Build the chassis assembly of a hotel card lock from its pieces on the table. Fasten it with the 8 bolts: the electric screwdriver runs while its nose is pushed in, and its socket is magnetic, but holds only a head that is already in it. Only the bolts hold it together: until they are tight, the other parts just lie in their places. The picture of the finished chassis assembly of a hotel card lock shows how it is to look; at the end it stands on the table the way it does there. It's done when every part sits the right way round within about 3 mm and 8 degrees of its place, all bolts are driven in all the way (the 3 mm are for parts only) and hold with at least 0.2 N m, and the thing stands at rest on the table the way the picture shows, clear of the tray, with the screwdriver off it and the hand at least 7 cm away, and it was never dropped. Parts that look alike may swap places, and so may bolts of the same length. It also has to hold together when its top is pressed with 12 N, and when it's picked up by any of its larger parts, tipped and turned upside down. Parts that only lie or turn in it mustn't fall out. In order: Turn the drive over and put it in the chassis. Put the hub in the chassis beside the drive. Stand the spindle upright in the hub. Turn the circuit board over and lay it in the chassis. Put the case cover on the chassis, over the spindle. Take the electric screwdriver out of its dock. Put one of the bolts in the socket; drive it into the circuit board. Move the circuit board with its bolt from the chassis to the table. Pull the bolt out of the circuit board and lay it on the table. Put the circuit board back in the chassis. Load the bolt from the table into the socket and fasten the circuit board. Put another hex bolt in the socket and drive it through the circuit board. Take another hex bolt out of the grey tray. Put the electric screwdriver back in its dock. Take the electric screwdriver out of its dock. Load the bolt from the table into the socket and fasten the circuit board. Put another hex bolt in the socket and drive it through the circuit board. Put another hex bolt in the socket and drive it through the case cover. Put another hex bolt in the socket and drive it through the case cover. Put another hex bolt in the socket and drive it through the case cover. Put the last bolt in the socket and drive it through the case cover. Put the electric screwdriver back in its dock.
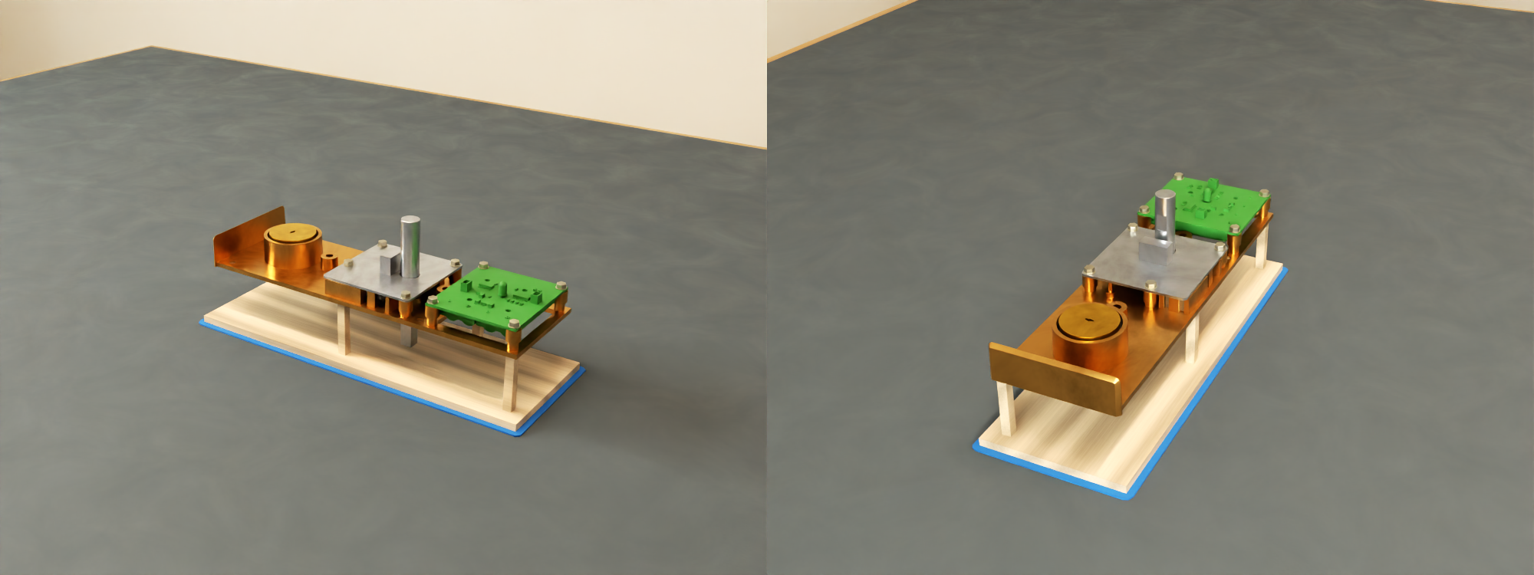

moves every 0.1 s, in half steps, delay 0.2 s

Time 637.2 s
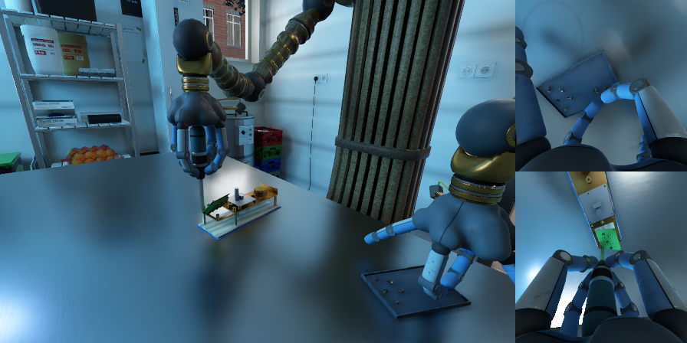C518 R464544390499600498469498405026t500478676i523501675m500524676r477501676e493494491 L581581334501600500587499550007t500514663i646500657m500487663r354500657e670455339

hold
hold
hold
hold
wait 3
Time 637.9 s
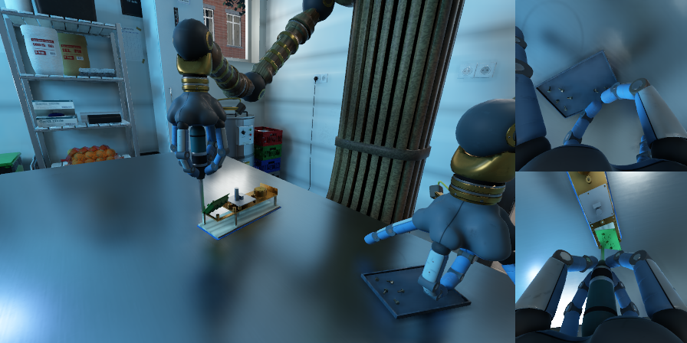C518 R464544390499600498469498405026t500478676i523501675m500524676r477501676e493494491 L581581334501600500587499550007t500514663i646500657m500487663r354500657e670455339

hold
hold
hold
hold
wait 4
